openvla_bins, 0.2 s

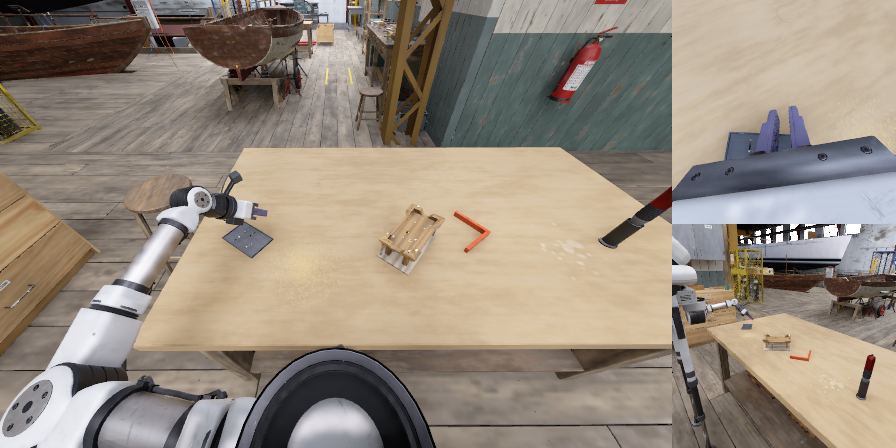R -241 -37 715, 39 6 92, 91 14 -40, 15. Base. Head 0 46. Camera 588, 0 -69 -72

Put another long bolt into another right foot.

99 138 136 151 128 140 35 128 128 128 128 128
